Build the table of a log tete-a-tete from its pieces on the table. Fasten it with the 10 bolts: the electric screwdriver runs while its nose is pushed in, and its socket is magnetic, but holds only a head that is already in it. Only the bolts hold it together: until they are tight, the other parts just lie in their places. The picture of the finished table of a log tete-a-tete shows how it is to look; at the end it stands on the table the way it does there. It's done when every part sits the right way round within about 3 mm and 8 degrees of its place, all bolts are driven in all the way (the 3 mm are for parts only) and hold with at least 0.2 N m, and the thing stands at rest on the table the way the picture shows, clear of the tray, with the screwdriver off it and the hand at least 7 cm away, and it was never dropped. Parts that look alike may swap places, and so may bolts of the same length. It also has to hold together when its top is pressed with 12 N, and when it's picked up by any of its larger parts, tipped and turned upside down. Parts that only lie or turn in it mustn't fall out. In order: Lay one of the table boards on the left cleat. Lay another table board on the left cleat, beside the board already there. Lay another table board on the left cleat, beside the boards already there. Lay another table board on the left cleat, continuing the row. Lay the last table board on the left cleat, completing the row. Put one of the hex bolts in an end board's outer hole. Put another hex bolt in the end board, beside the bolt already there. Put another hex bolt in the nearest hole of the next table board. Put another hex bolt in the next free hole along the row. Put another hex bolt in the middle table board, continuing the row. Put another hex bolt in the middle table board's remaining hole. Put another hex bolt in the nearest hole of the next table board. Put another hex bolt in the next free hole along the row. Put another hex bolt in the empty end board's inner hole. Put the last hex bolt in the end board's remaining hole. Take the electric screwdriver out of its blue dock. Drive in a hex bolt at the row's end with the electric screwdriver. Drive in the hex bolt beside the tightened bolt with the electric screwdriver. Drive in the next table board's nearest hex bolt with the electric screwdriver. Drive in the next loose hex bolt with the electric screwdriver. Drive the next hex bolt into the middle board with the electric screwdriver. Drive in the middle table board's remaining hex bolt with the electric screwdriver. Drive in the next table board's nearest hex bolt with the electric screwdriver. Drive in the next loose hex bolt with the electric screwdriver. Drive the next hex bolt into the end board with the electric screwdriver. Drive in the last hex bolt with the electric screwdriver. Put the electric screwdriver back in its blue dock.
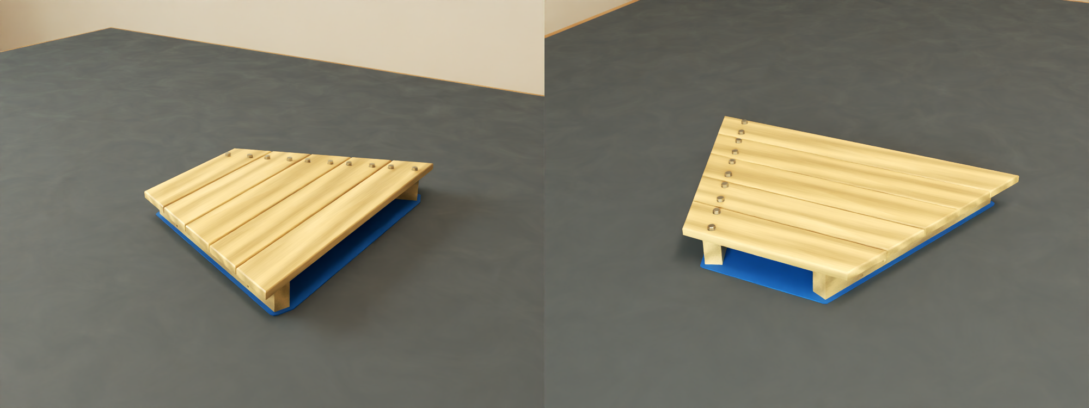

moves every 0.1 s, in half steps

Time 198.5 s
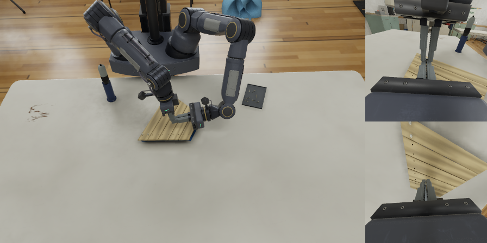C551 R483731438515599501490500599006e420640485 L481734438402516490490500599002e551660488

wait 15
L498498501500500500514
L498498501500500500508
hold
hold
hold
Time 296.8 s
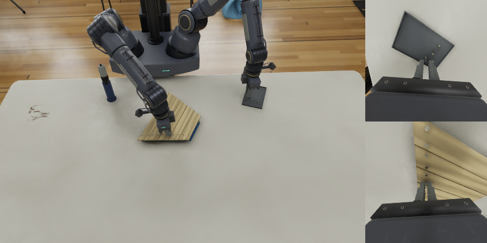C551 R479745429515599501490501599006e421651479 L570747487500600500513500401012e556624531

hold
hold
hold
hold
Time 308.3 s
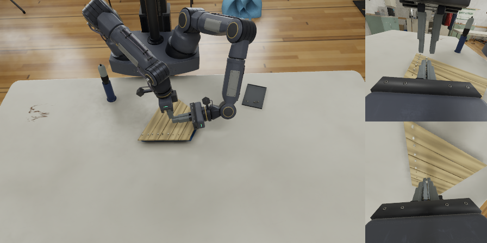C551 R482726438515599501490501599014e420637487 L481734439402515490490500600002e551661489

L496498502
hold
hold
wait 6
R499502503
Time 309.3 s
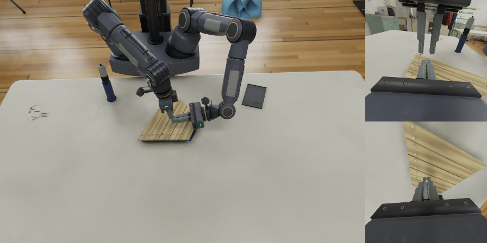C551 R482726438515599501490501599014e420637487 L481734439402515490490500600002e551661489

R500508504
R503514505
R503518505
R502516504
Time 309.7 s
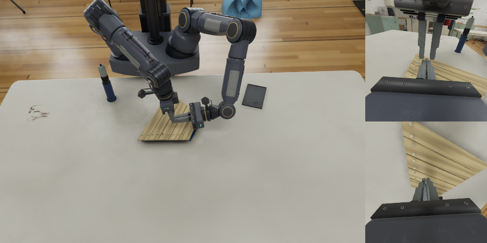C551 R483729439515599501490501599014e420638486 L481734439402515490490500600002e551661489

R499510503
R498504501
hold
R498500501500500500486
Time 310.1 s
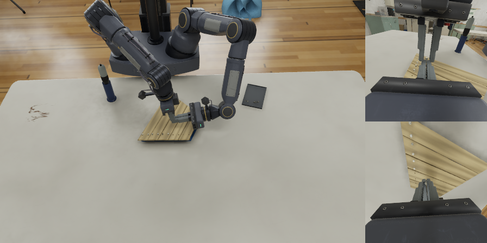C551 R483730438515599501490501599014e421639486 L481734439402515490490500600002e551661489

hold
R499498503
hold
hold
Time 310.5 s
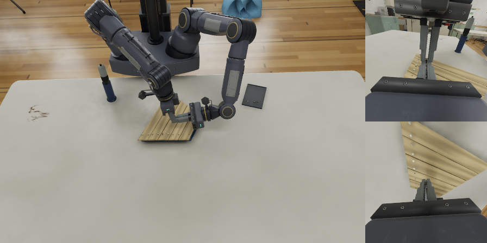C551 R483730439514599501490501599006e421639486 L481734439402515490490500600002e551661489

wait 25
L496500502500498500514
L496500502500498500508
L498498501500500500500
R498496501499500498500 L498498501
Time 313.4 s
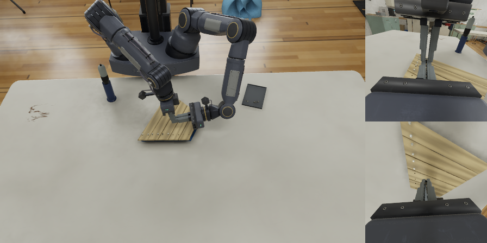C551 R483730439514599501490501599006e421639486 L481734439402515490490500599006e552661489

hold
hold
hold
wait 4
L504498503
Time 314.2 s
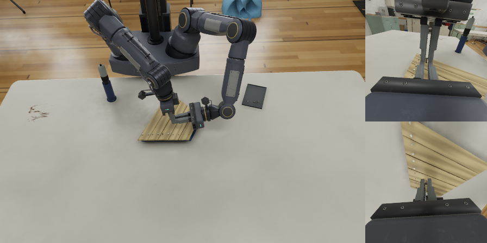C551 R483730438515599501490501599006e421639486 L481734439402515490490500599009e551661489

L511496504
L527494504502500499500
L542492508504500498503
R500504496 L555492515513498494500
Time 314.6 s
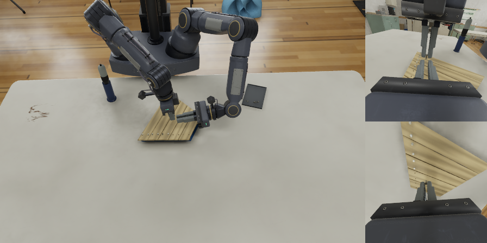C551 R483730438515599501490501599006e421639486 L487733439402516490490499599009e553660491

R500510487 L561494523525494487500
R499518471 L567500531544490480500
R500526460 L569506539556484474500
R500532464 L564508544562480471500
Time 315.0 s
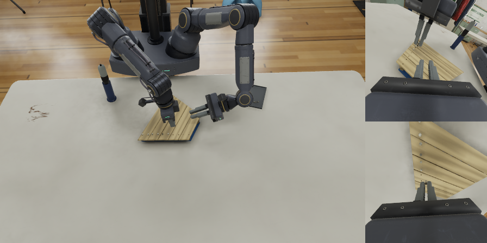C551 R483734433515599501490501599006e422645482 L501733445406532490480473594012e553650496

R500536473 L568506546564474468500
R500528487 L570506545563468466500
R498516496 L570506545562464467500
R496508502 L571508547560460468500
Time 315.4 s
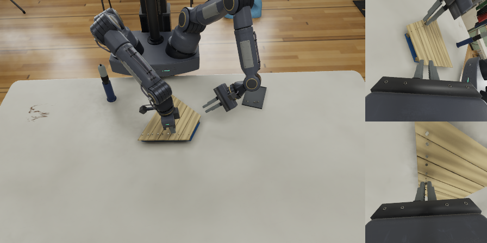C551 R483741429515599501490501599006e424650480 L519735455422562491447441561012e547636502

L569508548557458467500
L572508549554452464500
L573508546547450465500
L575506547545446464500
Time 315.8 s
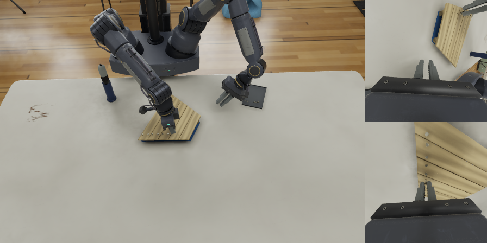C551 R483741429515599501490501599006e424650480 L535737465444582494418445513012e540627507

L573506548540444464500
L573504548535440462500
L575502547530438462500
L574504545526438462500
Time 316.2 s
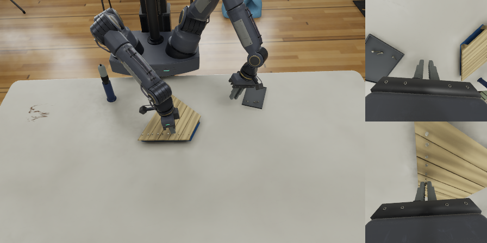C551 R483741429515599501490501599006e424650480 L552738474471596496412472462012e533621510

L574506545523436461500
L568510542518442464500
L556516535510450470500e457514459
L539526525507464479500e462528447
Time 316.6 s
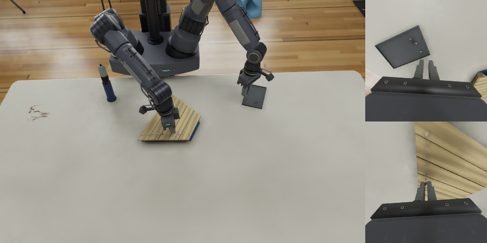C551 R483741429515599501490501599006e424650480 L565741482494600499429495430012e525621506

R498498501 L523532515504480485500e476534452
L511530508501490493500
L502522504
L498510501
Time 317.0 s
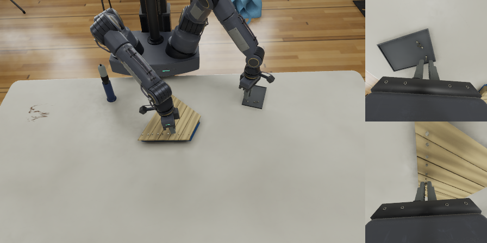C551 R483741429515599501490501599006e424650480 L568747483500600500436500423012e522626499

hold
hold
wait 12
R499500503
R501504502
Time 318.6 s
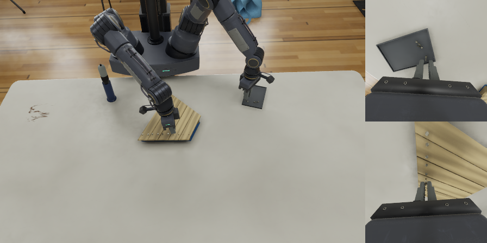C551 R483741429515599501490501599006e424650480 L568747483500600500436500423012e522627499

R501508502
R500510500
R500508500
R499506503
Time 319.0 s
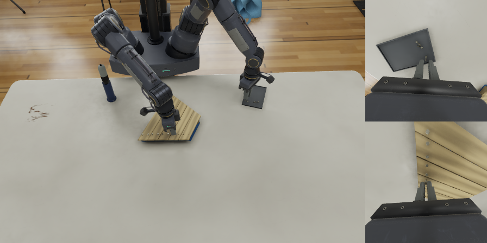C551 R484743429515599501490501599006e425652479 L568747483500600500436500423012e522627499

hold
R499502503
hold
R499502503
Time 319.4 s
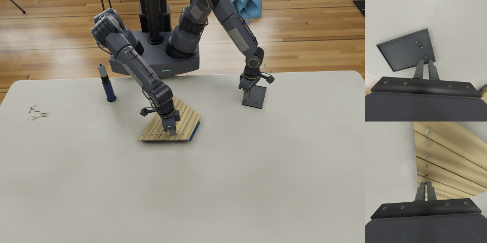C551 R484744429515599501490501599006e425652479 L568747483500600500436500423012e522627499

R498502501
hold
R498502501
R499502503
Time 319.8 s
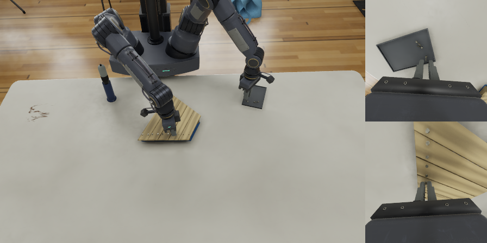C551 R484745429515599501490501599006e425653479 L568747483500600500436500423012e522627499

R499502503
R499502503
R499502503
hold
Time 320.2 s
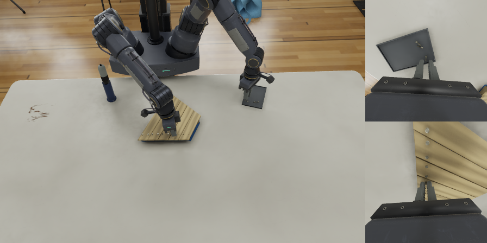C551 R484745429515599501490501599006e425653479 L568747483500600500436500423012e522627499

hold
hold
hold
hold
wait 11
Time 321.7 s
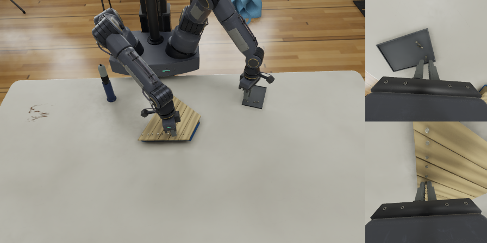C551 R484745429515599501490501599006e425653479 L568747483500600500436500423012e522627499

hold
hold
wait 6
L499502503
L501504502
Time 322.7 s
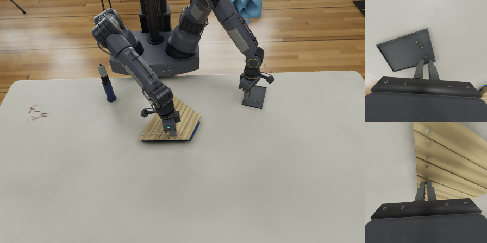C551 R484745429515599501490501599006e425653479 L568748483500600500436500423012e523627499

L503506501
L502506499
L500506500
L499506498
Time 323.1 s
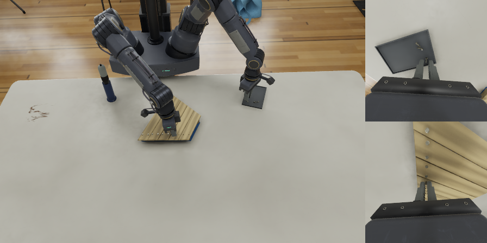C551 R484745429515599501490501599006e425653479 L569749483500600500436500423012e524628497

L502506499
L502506499
L502508499
L500508500
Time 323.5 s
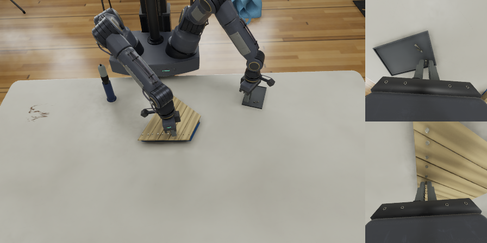C551 R484745429515599501490501599006e425653479 L569751482500600500436500423012e525630496

L499508503
L499506503
L498504501
L498504501
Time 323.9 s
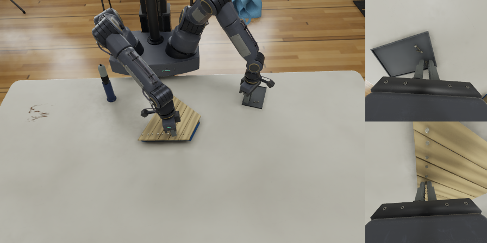C551 R484745429515599501490501599006e425653479 L569753482500600500436500423012e525631495

hold
L498502501
L498502501
L498502501
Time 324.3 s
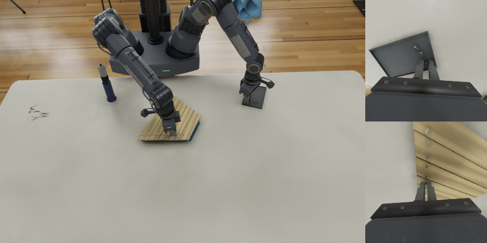C551 R484745429515599501490501599006e425653479 L569754482500600500436500423012e526631495

L499502503
L499502503
L498498501
hold
hold
L499498503
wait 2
